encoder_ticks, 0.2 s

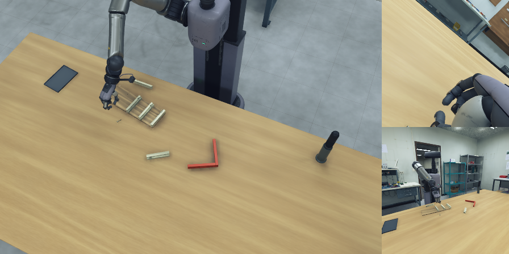R joints 142 28 13 101 -83 -20 73, 579 -198 127, 3 15 -99, 98 -20 0, 4, tips 14 27 91, 15 52 92, 5 36 62, -9 34 55. Torso joints 678. Base. Camera 1309 577 1552, -47 -25 -85, -46 89 -1
3660,2372,2199,3192,1100,1821,2875,4,14,27,91,15,52,92,5,36,62,-9,34,55,678,0,0,2048

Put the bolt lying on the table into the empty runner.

3552,2554,2354,3132,1232,1787,2435,4,14,27,91,15,52,92,5,36,62,-9,34,55,678,0,0,2048
